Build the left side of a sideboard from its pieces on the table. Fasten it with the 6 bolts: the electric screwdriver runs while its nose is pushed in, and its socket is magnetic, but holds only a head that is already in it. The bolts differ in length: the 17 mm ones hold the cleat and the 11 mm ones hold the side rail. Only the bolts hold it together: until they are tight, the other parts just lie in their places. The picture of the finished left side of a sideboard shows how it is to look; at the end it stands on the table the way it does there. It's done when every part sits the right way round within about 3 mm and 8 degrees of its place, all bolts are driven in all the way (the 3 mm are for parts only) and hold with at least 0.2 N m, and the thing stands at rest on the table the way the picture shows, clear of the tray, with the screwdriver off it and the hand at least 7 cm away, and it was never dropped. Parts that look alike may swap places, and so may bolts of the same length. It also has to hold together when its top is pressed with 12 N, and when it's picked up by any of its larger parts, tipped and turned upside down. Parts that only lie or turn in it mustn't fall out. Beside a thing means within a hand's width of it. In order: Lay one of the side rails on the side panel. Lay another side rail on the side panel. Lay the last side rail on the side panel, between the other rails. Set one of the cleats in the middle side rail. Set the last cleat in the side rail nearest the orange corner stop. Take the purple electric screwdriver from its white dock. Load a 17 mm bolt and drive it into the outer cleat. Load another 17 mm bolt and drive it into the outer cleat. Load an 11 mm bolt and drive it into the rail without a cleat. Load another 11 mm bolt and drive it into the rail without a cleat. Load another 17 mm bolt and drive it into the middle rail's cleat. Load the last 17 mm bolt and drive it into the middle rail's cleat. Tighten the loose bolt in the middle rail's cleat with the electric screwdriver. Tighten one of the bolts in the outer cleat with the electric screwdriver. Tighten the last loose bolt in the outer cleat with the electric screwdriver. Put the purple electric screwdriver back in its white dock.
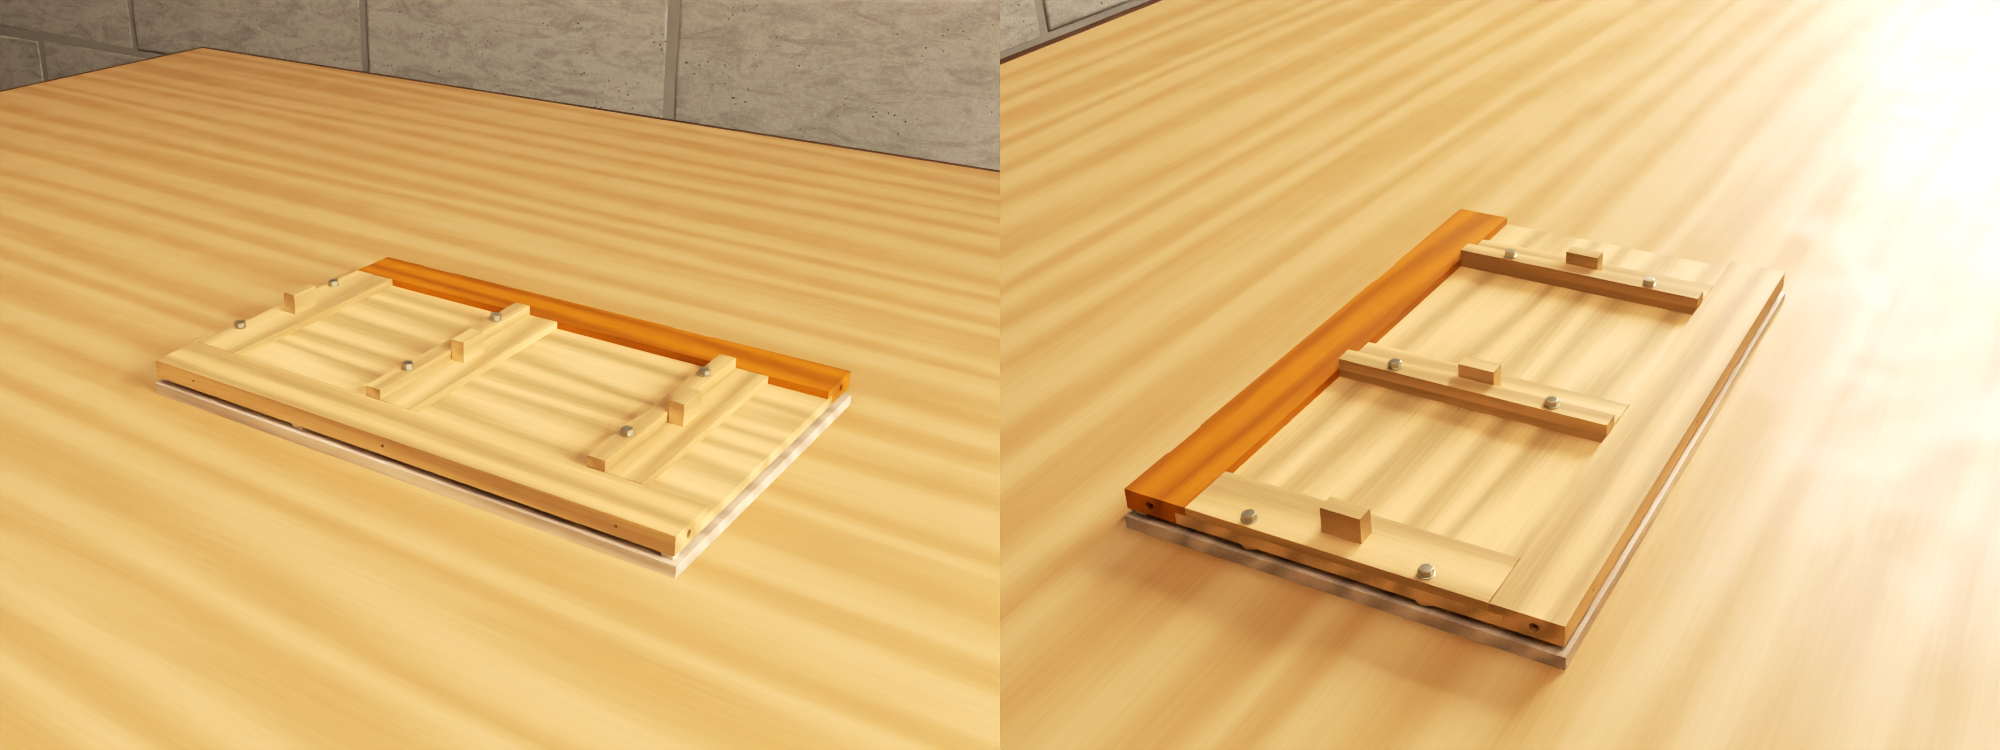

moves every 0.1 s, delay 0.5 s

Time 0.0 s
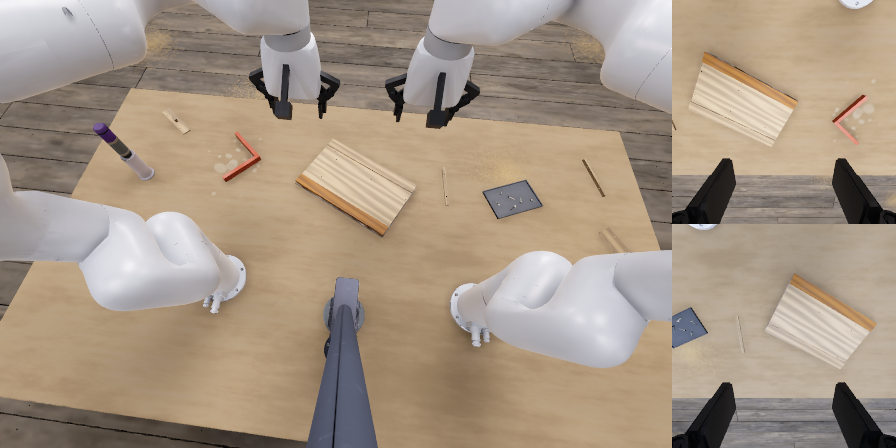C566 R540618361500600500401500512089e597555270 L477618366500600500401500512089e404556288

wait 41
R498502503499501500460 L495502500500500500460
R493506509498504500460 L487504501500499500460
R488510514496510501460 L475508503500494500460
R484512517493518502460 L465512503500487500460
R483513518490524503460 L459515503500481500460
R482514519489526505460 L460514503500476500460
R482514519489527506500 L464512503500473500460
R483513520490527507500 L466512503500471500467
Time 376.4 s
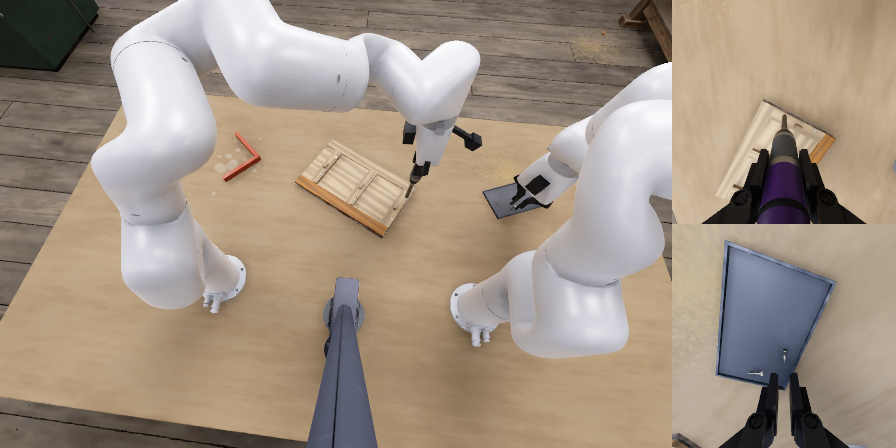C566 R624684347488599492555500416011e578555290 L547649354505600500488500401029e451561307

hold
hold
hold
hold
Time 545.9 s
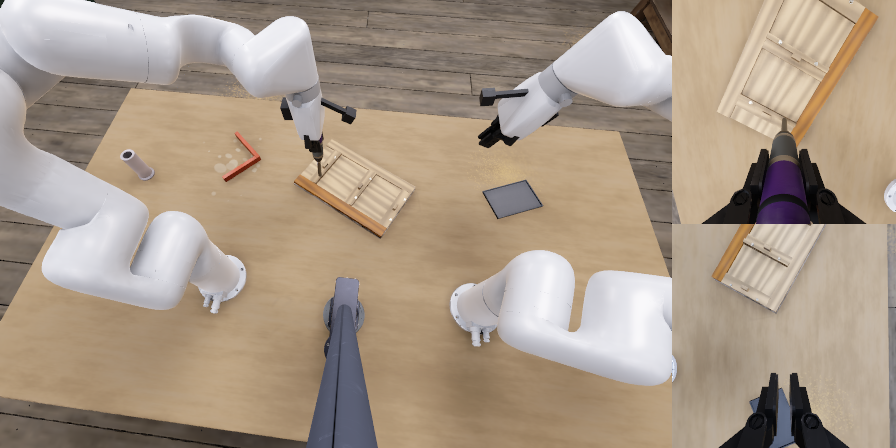C566 R586640367466594504511500599011e640581262 L484651373511599499488501401029e395560312

hold
hold
hold
hold
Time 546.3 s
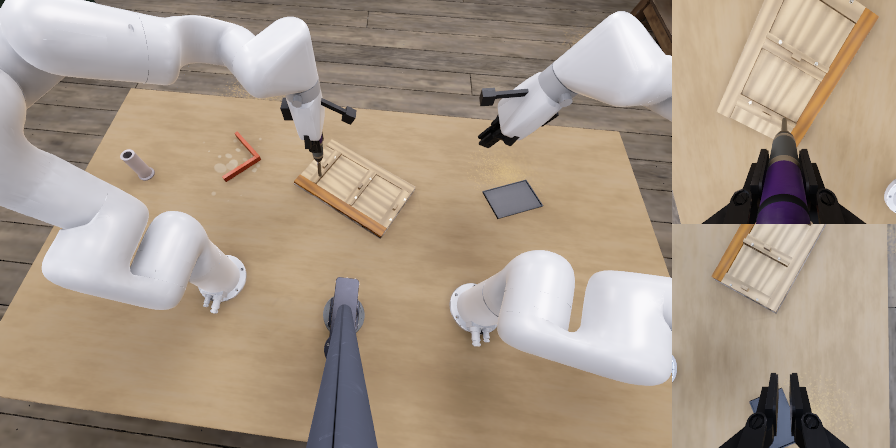C566 R586640367466594503511500599011e640581262 L484651373511599499488501401029e395560312

hold
hold
hold
hold
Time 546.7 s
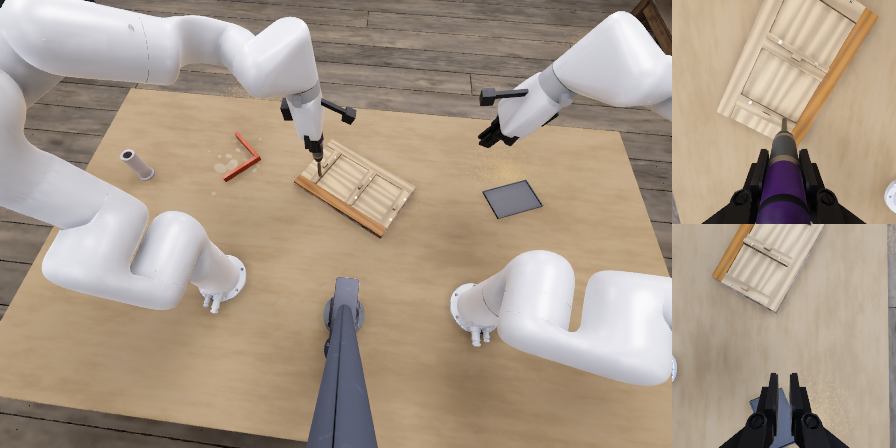C566 R586640367466594503511500599011e640581262 L484651373511599499488501401029e395560312

hold
hold
hold
L498506498
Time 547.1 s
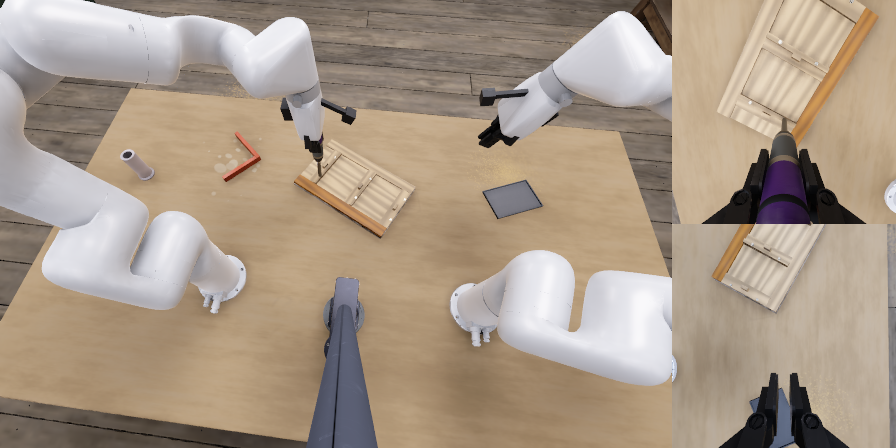C566 R586640367466594503511500599011e640581262 L484651373511599499488501401029e395560312

hold
hold
L498505499
hold
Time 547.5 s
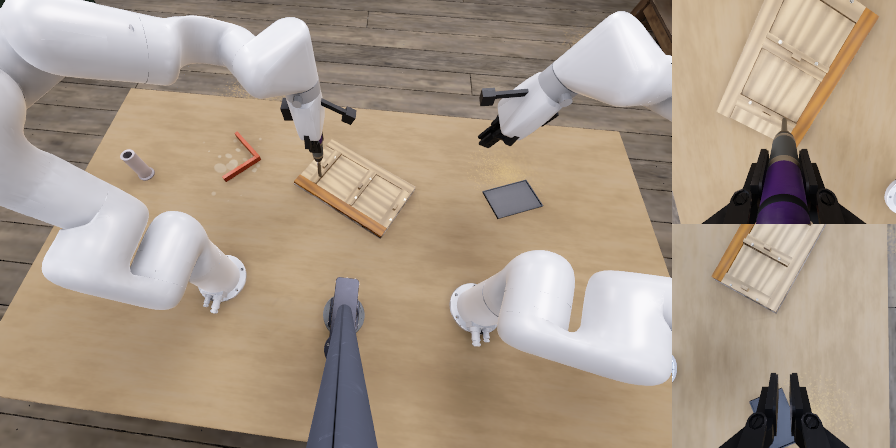C566 R586640367466594503511500599011e640581262 L484651373511599499488501401029e395560312

L499506499
L498506498
hold
hold
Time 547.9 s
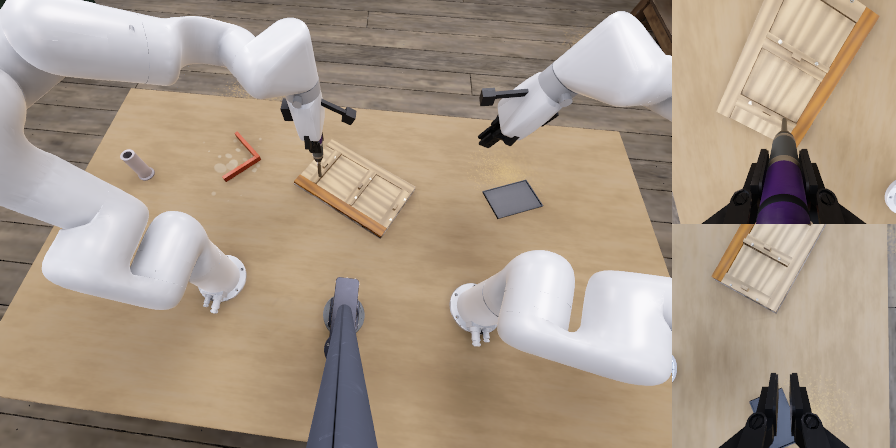C566 R586640367466594503511500599011e640581262 L484652373511599499488501401029e396560312

hold
hold
hold
hold
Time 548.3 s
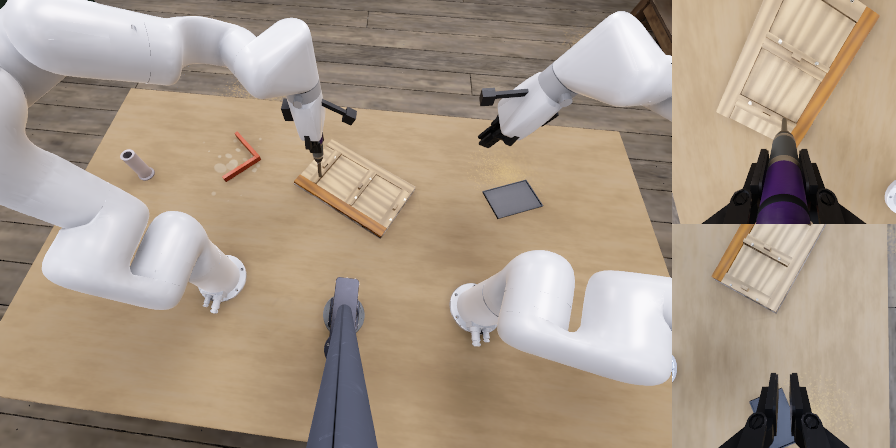C566 R586640367466594503511500599011e640581262 L484652373511599499488501401029e396560312

hold
hold
hold
hold
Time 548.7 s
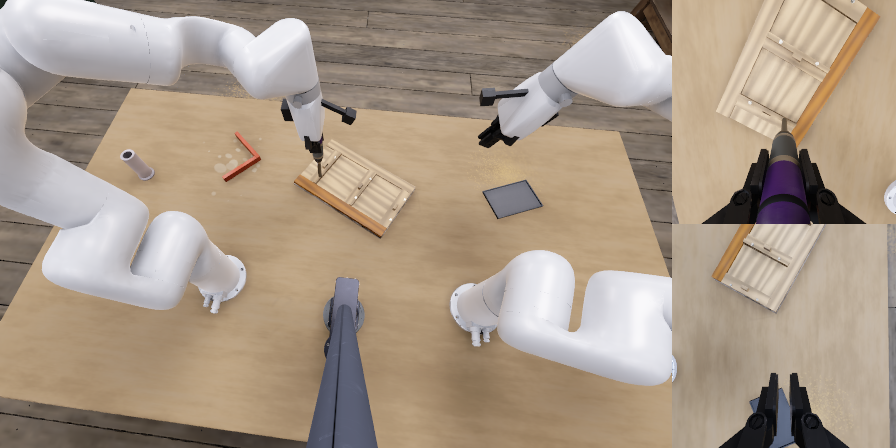C566 R586640367466594503511500599011e640581262 L484652373511599499489500401029e396560312

hold
hold
hold
hold
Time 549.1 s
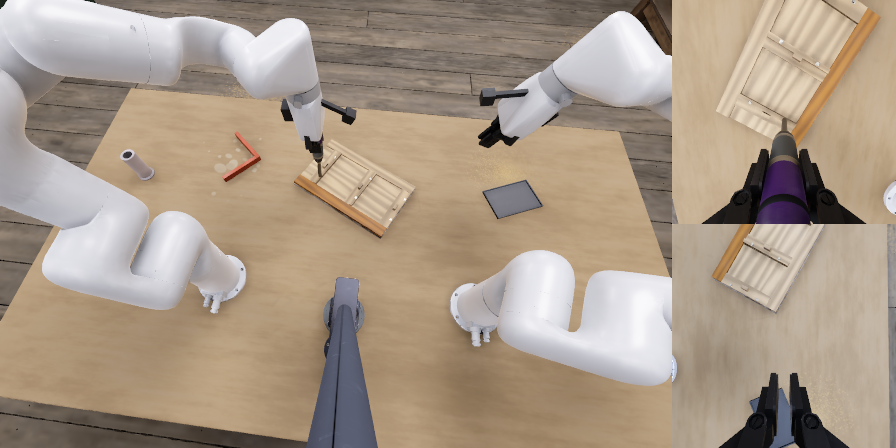C566 R586640367466594504511500599011e640581262 L484652373511599499488501401029e396560312

L498502499
L498500499
L498499499
L499500499
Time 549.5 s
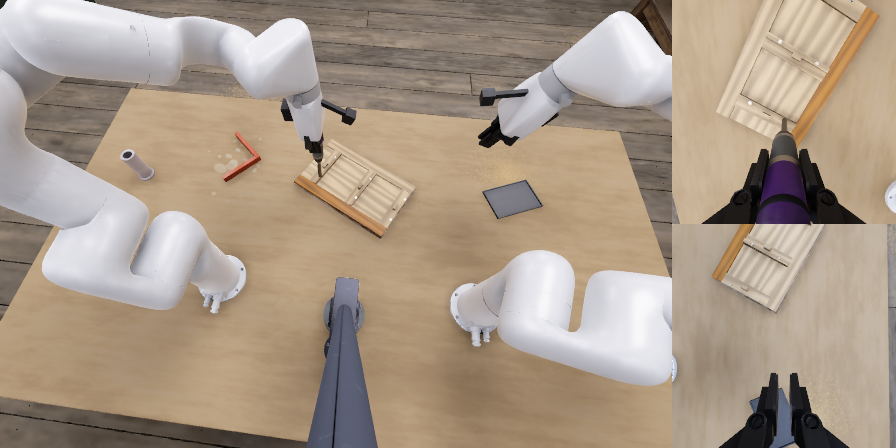C566 R586640367466594503511500599011e640581262 L484652373511599499488501401029e396560312

hold
hold
hold
hold
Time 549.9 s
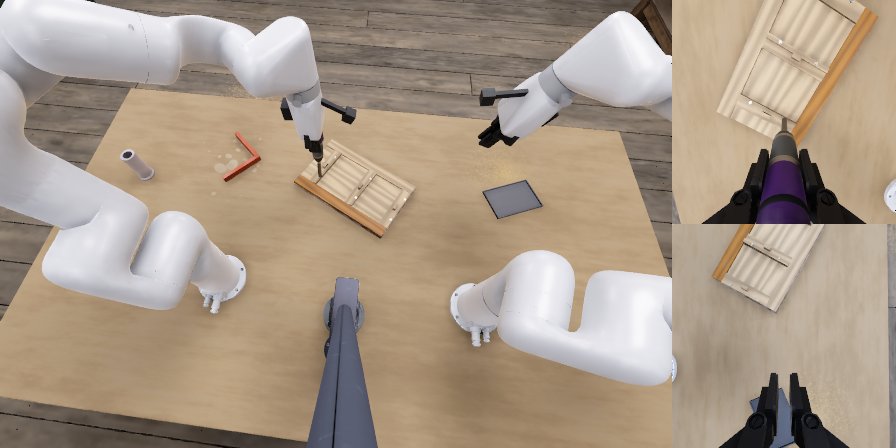C566 R586640367466594503511500599011e640581262 L484651373511599499488501401029e395560312

hold
hold
L499501499
L498503499
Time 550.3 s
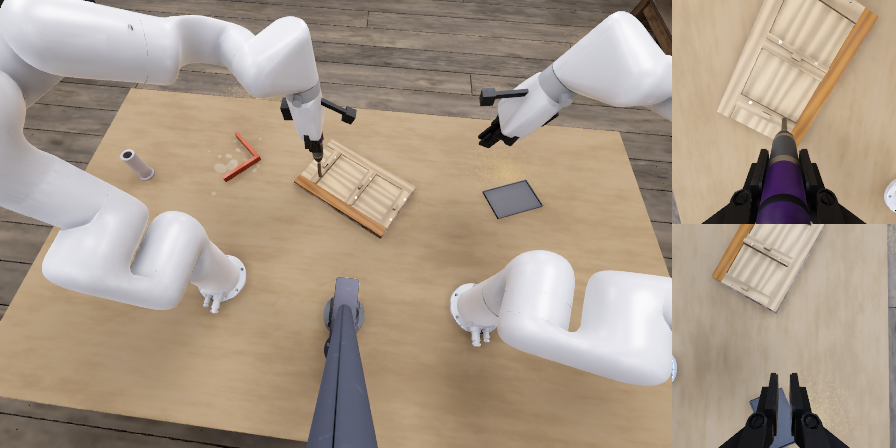C566 R586640367466594503511500599011e640581262 L484651373511599499488501401029e395560311

L498505498
L498506498
L498506498
hold
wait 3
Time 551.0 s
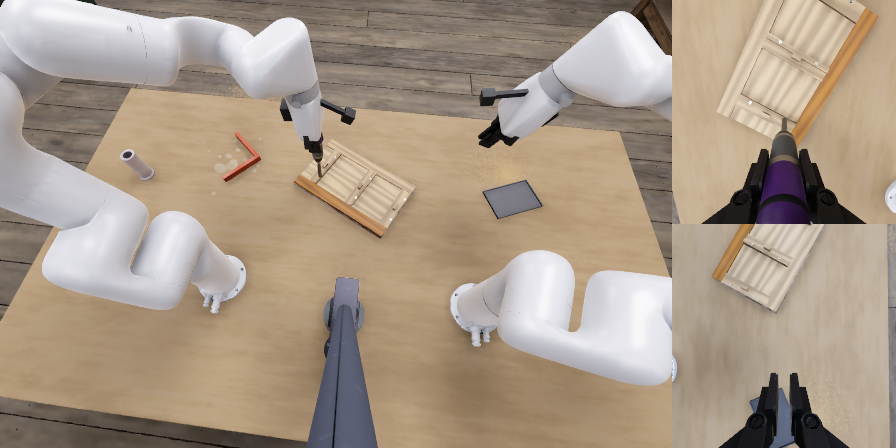C566 R586640367466594504511500599011e640581262 L483652373512599500488501401029e395560311

hold
L499504499
L499502499
L499500499
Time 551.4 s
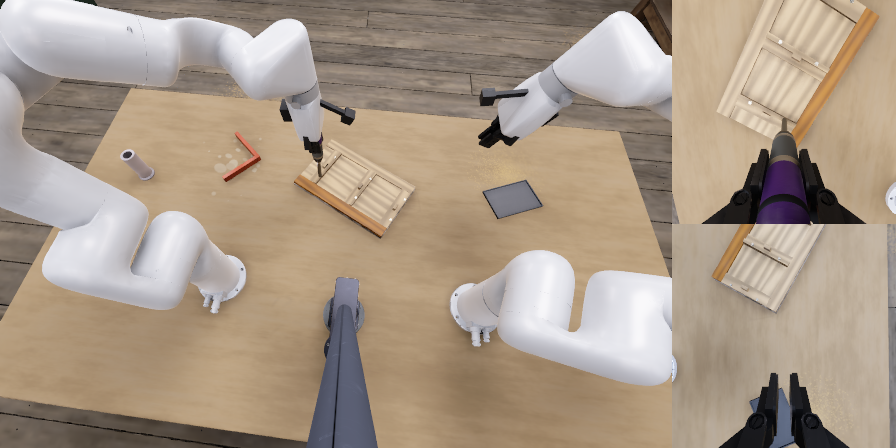C566 R586640367466594503511500599011e640581262 L483652373512599500488501401029e395560311

L499500499
L500500500
hold
hold
hold
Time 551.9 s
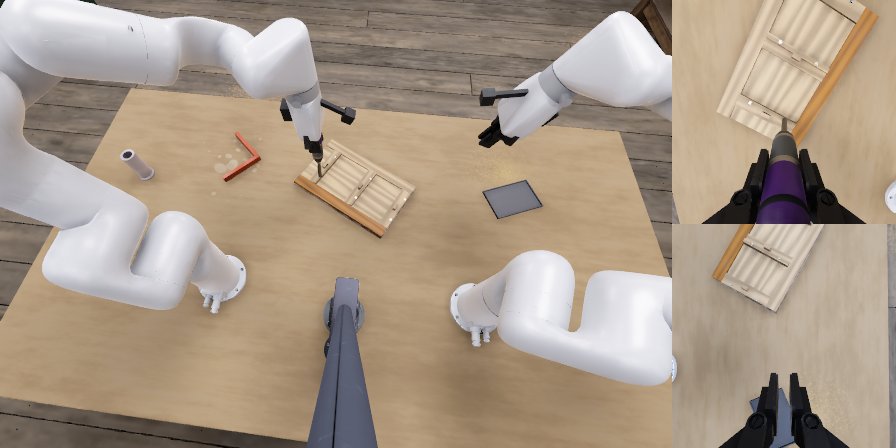C566 R586640367466594503511500599011e640581262 L484651373512599499488501401029e395560311

hold
hold
hold
hold
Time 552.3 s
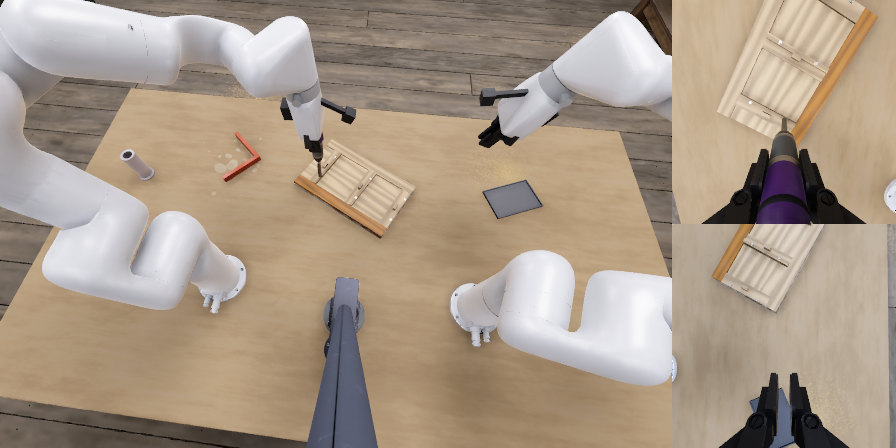C566 R586640367466594503511500599011e640581262 L484651373511599499488501401029e395560311

hold
L499500500500500500500
L497499501500500499500
L496499501499500497500e489505502
L495499501499500496500
L495499501499500496500
L495500501499500496500
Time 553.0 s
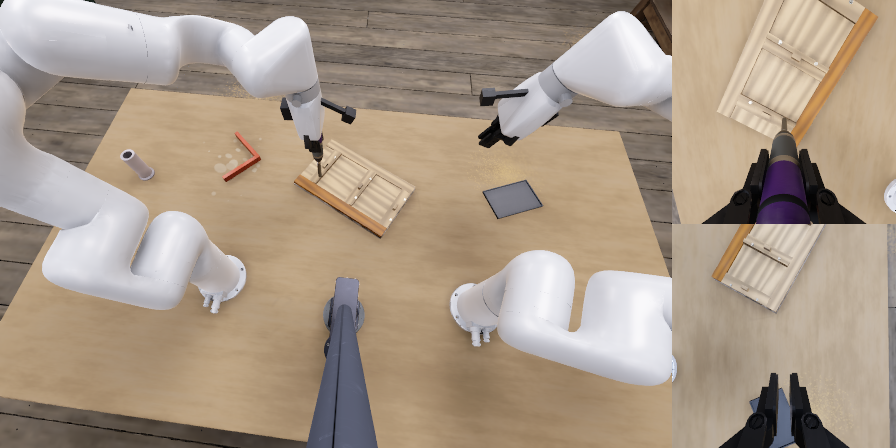C566 R586640367466594503511500599011e640581262 L484651373511599499488501401029e395560311

L493500501499500495500
L492500501499500494500
L492500502499500494500
L492500502499500494500
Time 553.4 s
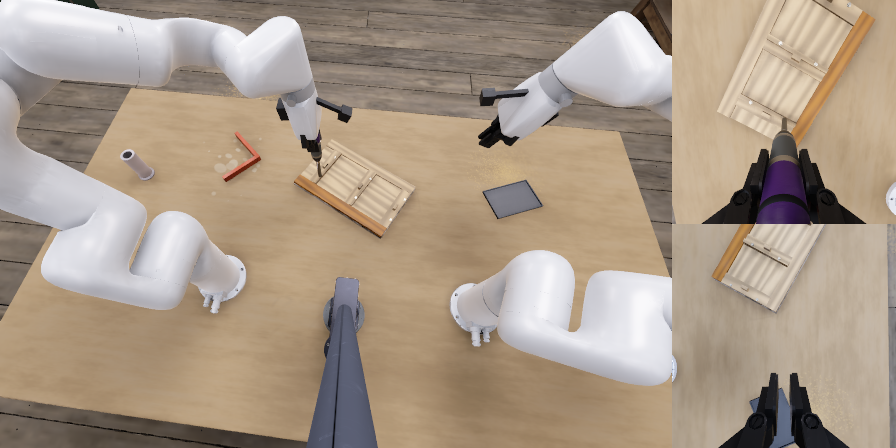C566 R586640367466594504511500599011e640581262 L482651374517599499488501401029e390562311

L492500501499500493500
L491500501499500493500
L491500501499500493500
L491500501499500493500
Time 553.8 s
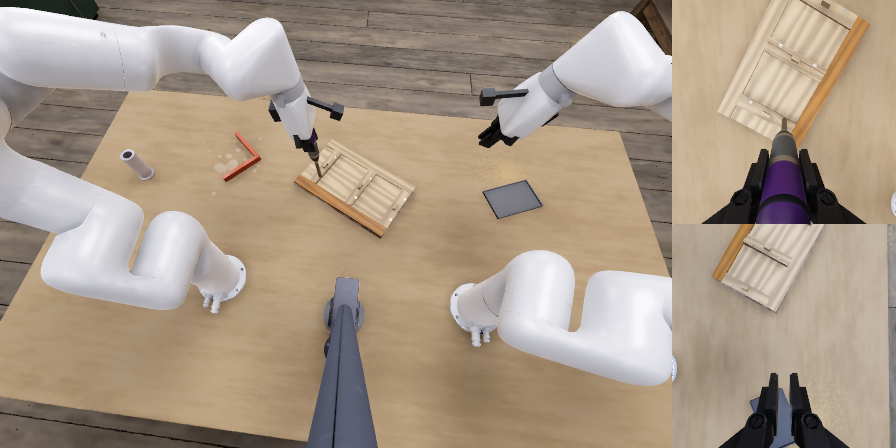C566 R586640367466594504511500599011e640581262 L479651374524597498488500401029e384565310

L492500501499500494500
L493500501499500494500
L493500501498500494500
L493500501499500494500
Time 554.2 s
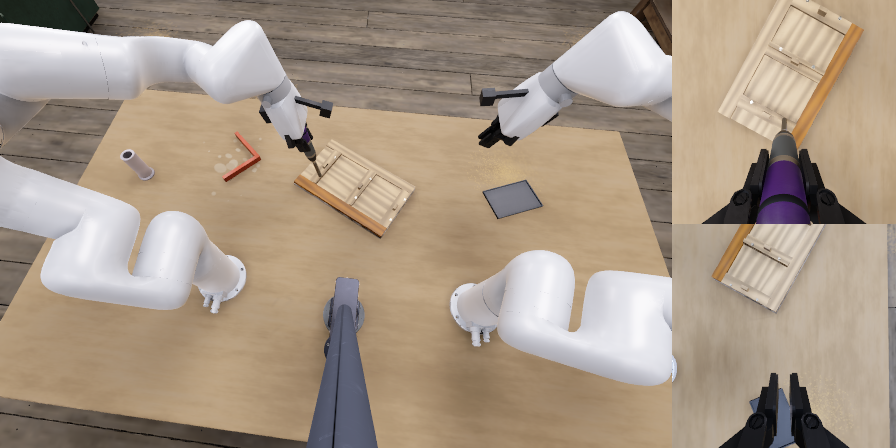C566 R586640367466594504511500599011e640581262 L475652374534594497488501401029e377569308

L495500501499500495500
L495501501499500496500
L496499501500500496500
L495499500500500496500
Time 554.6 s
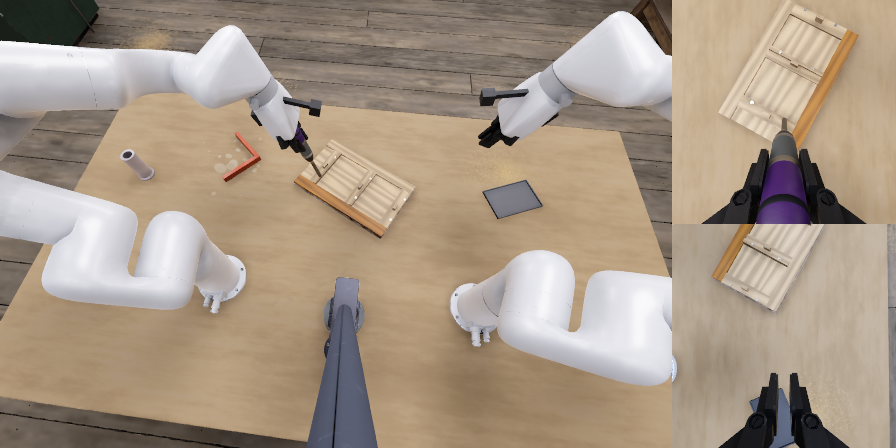C566 R586640367466594504511500599011e640581262 L472653375540591495488500401029e371573307

L496498500500500497500
L497497500499500498500
L497496501499500498500
L496494501500500498500
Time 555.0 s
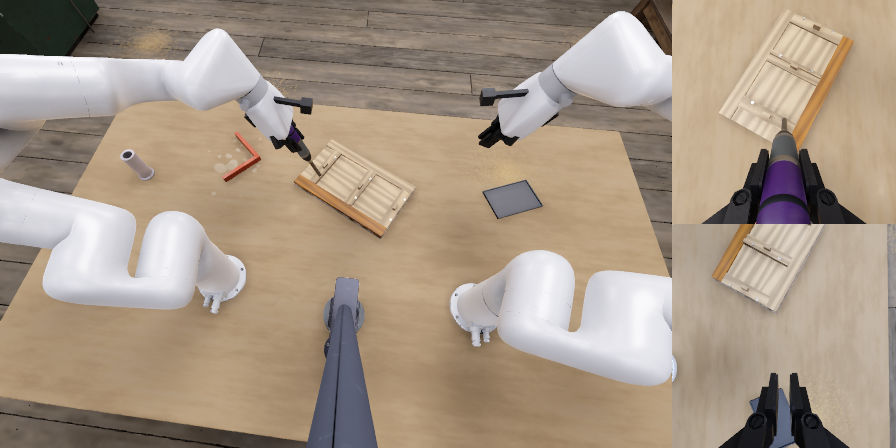C566 R586640367466594503511500599011e640581262 L470653375546589494488500401029e368577305

L495489501e493508495
L498483504500500501500
L508481511500500506500
L521482515501500511500
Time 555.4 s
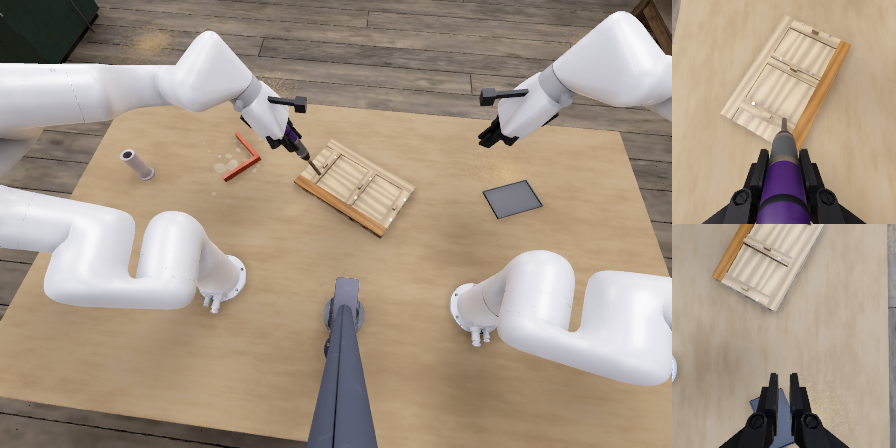C566 R586640367466594503511500599011e640581262 L468652375550586494488500401029e366579304

L529486516502500514500
L532490517502500514500
L532494516502500514500
L533494516502500514500
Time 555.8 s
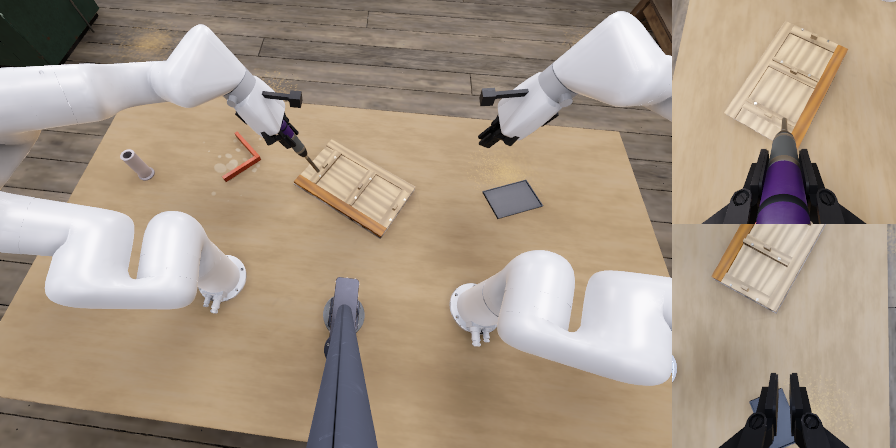C566 R586640367466594503511500599011e640581262 L468647377550586494488500401029e366579305

L530494514503500513500
L525495512502500511500e550485507
L519496510502500508500
L514497508501500504500
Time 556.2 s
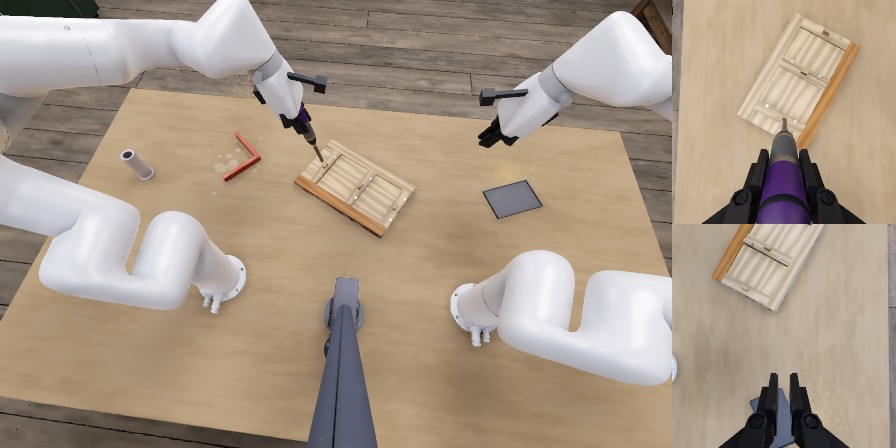C566 R586640367466594503511500599011e640581262 L479643383532594495488499401029e385565315

L509499505501500502500
L505501503
hold
hold
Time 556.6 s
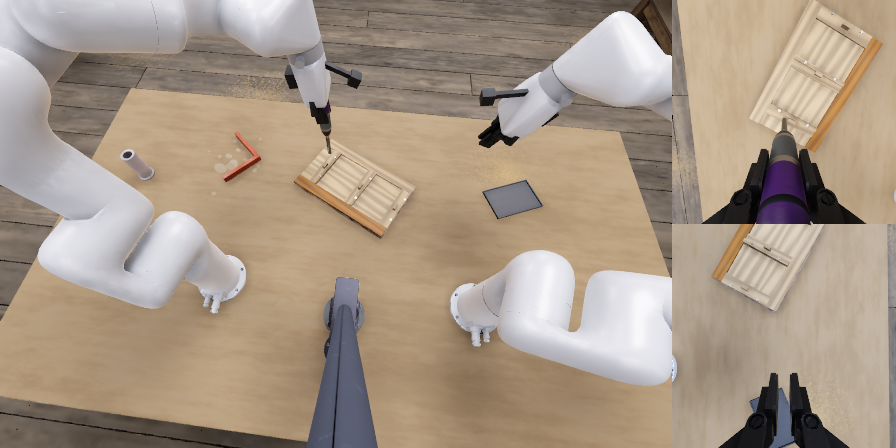C566 R586640367466594503511500599011e640581262 L491641389515599497488499401029e407559318

hold
L500499500
hold
hold
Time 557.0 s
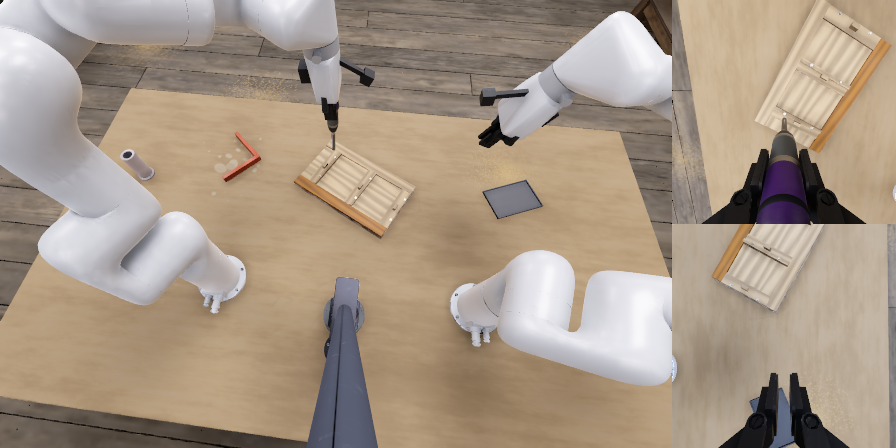C566 R586640367466594503511500599011e640581262 L494641390512599499488500401029e412558318

hold
hold
hold
hold
hold
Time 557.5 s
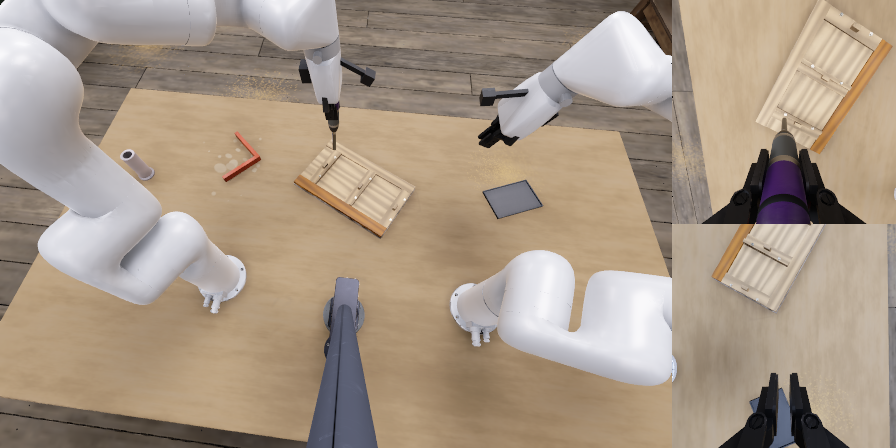C566 R586640367466594503511500599011e640581262 L494641390512599499488500401029e411558318

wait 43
L497501500500500499500
L492504501499500496500
L486509501499500492500
L483511501498500488500
L484512499498500487500
L487510500499500488500
L491510499499500491500
L493508501499500493500
L496507500499500496500
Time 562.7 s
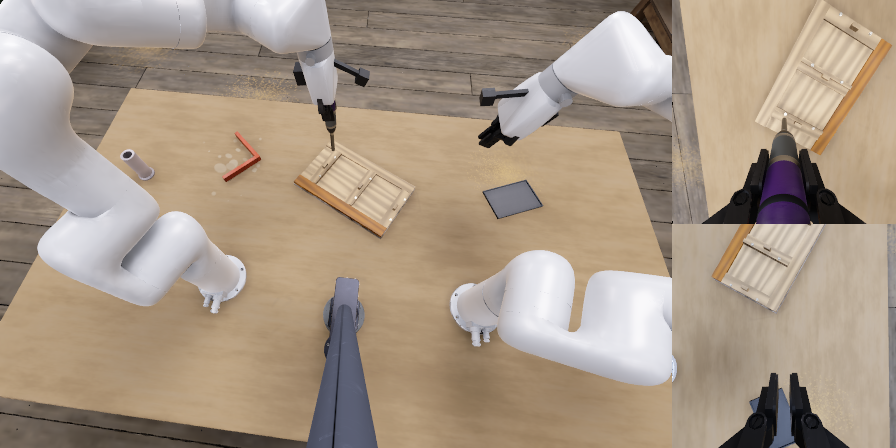C566 R586640367466594504511500599011e640581262 L490643391520598498488500401029e402560319

L497506500
L500504499500500499500
L500504500
L500502501
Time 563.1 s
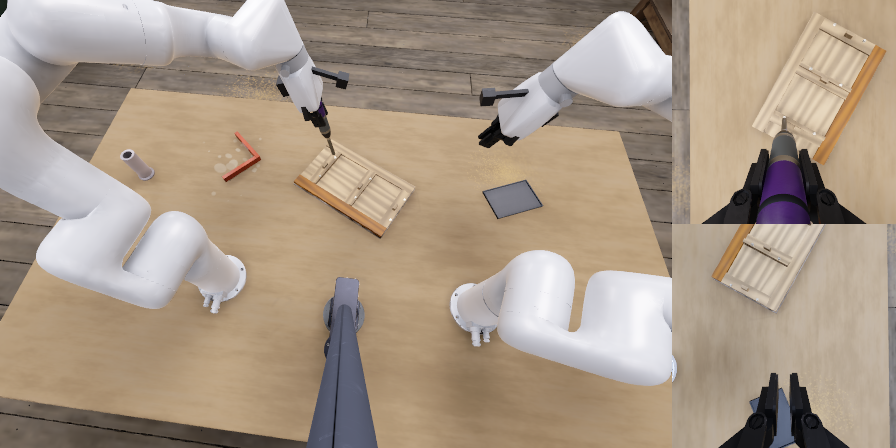C566 R586640367466594504511500599011e640581262 L485648391535593496488500401029e391564320

L501501500
L502500500
L503499500500500501500
L505499499500500504500
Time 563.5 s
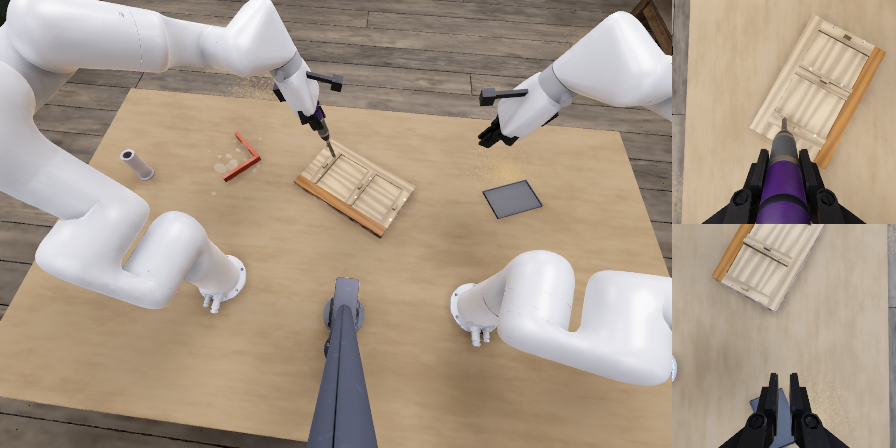C566 R586640367466594503511500599011e640581262 L485650391537593496488500401029e390565321

L510498499501500508500
L515498498501500511500
L517499498502500513500
L516500497502500512500
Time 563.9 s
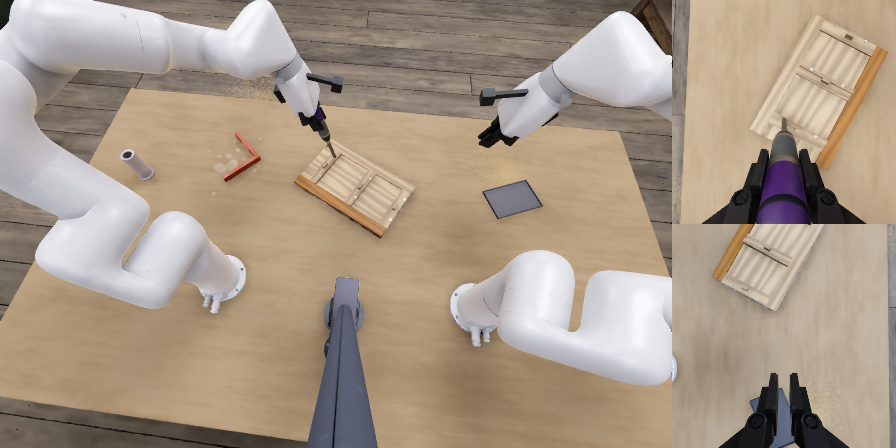C566 R586640367466594503511500599011e640581262 L485651391537593496488500401029e391564321

L513502497502500511500
L509502497501500507500
L503504498
L499505499500500501500
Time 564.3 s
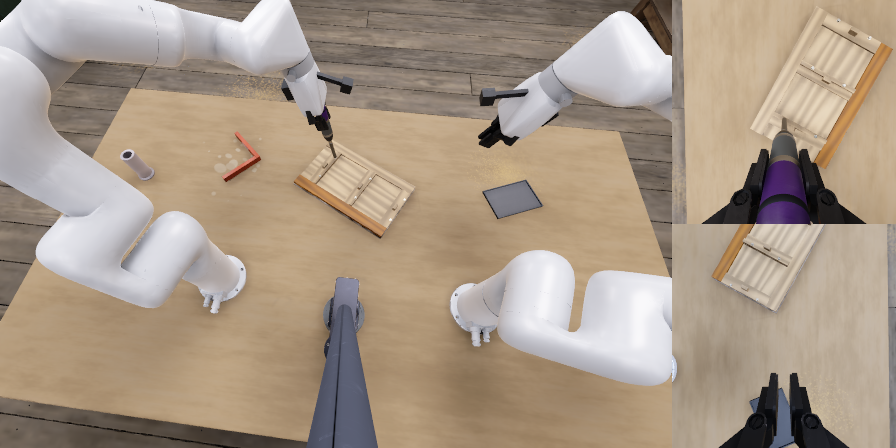C566 R586640367466594503511500599011e640581262 L490650390526597497488500401029e403560321

L498505499
L498506499
hold
L498506499
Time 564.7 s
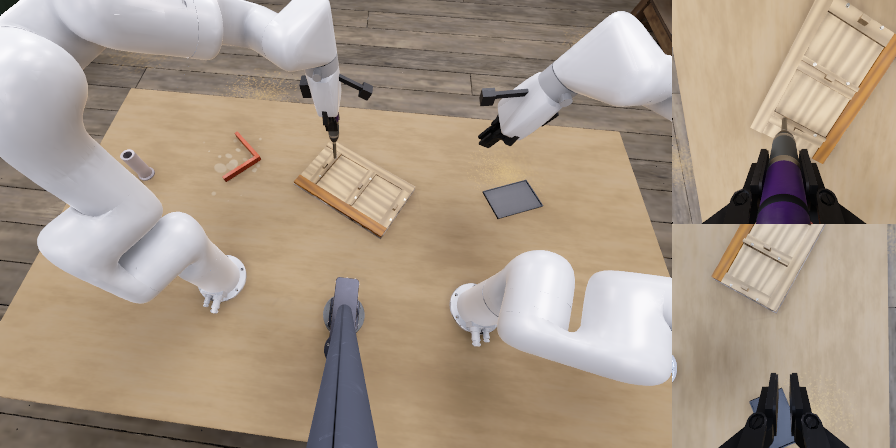C566 R586640367466594503511500599011e640581262 L495650390512599499488500401029e413558320

hold
hold
hold
hold
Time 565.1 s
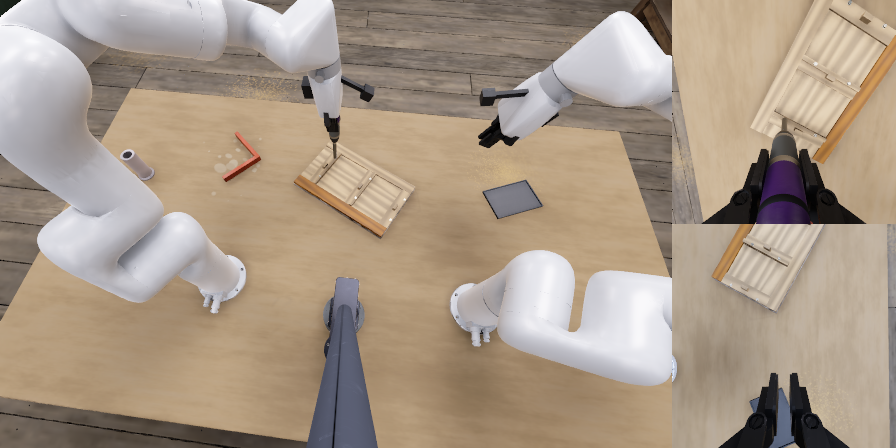C566 R586640367466594504511500599011e640581262 L495651390512599499488500401029e413558320

hold
hold
hold
hold
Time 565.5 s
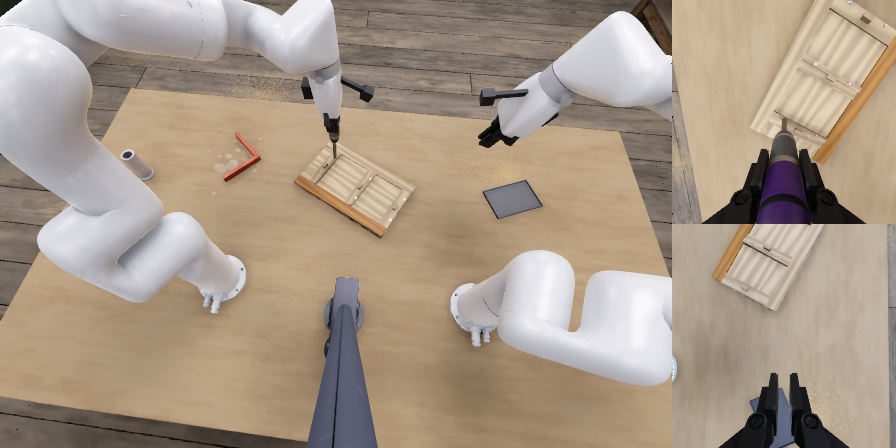C566 R586640367466594503511500599011e640581262 L495651389512599499488501401029e413558320

hold
L498505499
hold
L498506499
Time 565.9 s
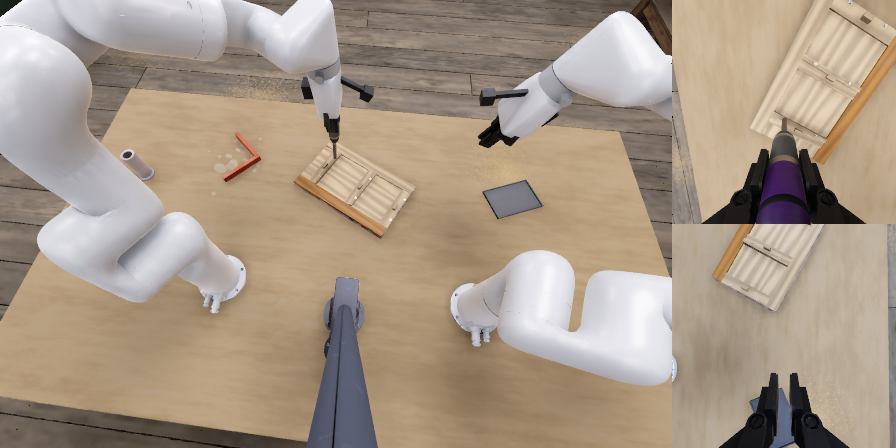C566 R586640367466594503511500599011e640581262 L495651389512599499488501401029e413558320

hold
hold
hold
hold
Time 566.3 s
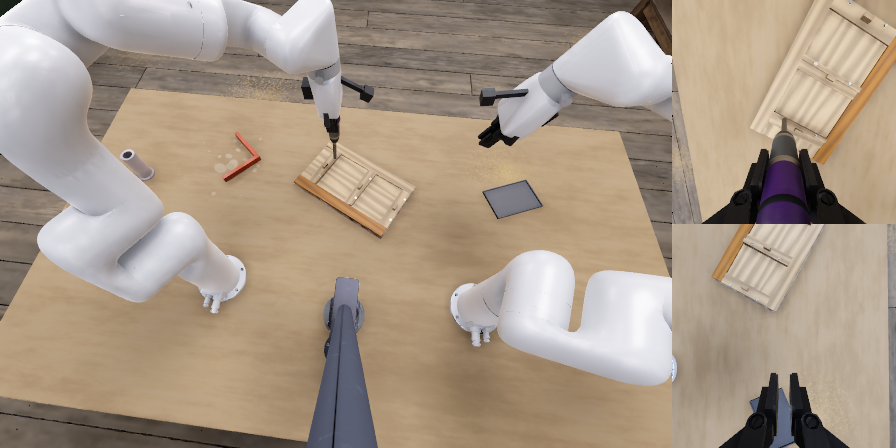C566 R586640367466594503511500599011e640581262 L495651389512599499488501401029e413558320

hold
hold
hold
hold
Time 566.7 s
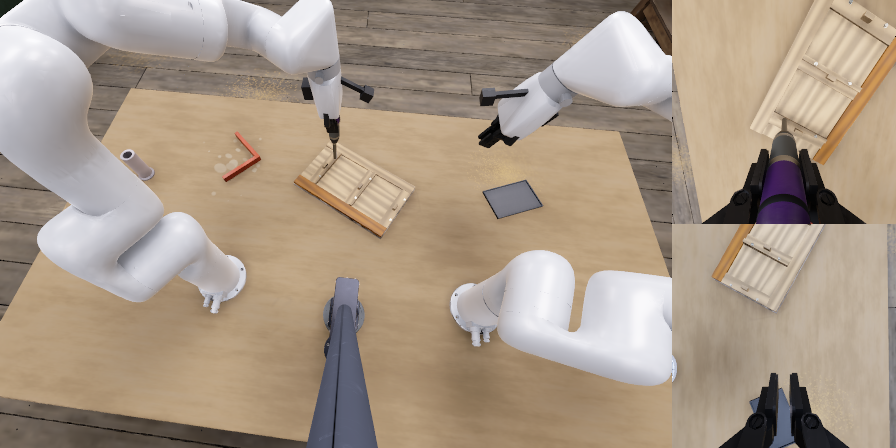C566 R586640367466594504511500599011e640581262 L495651389512599499488501401029e413558320

hold
L498505498
hold
hold
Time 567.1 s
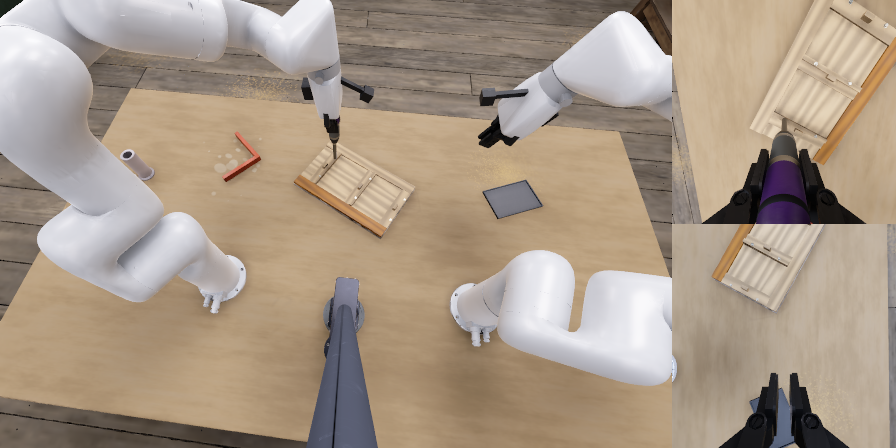C566 R586640367466594503511500599011e640581262 L495651389512599499488501401029e413558320

L498505499
hold
hold
hold
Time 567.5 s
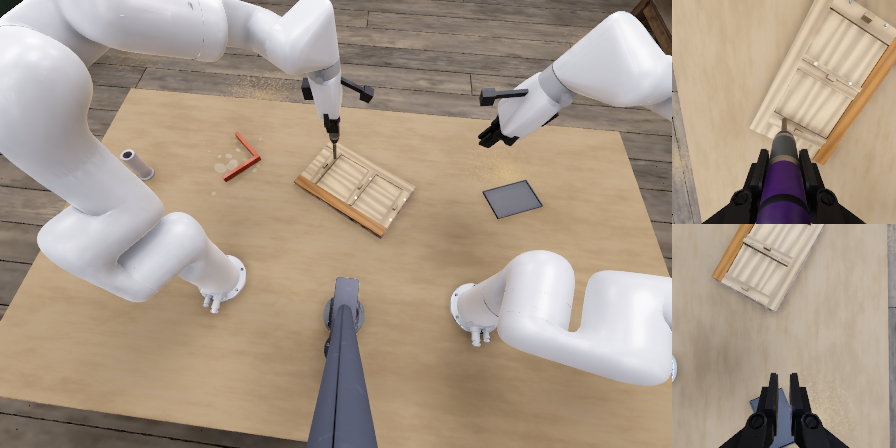C566 R586640367466594504511500599011e640581262 L495651389512599499488501401029e413558320

hold
hold
L498505499
hold
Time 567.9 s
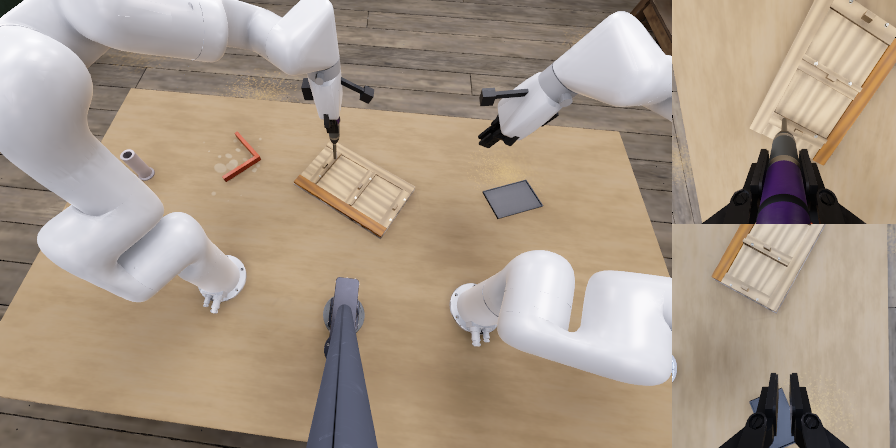C566 R586640367466594503511500599011e640581262 L495652389512599499488501401029e413558320

hold
hold
L497505499
hold
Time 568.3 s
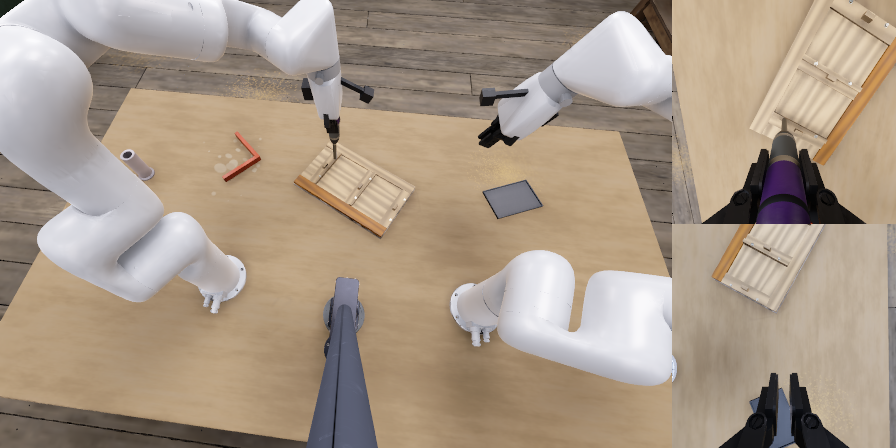C566 R586640367466594503511500599011e640581262 L495652389512599499488501401029e413558320

L497506499
hold
hold
hold
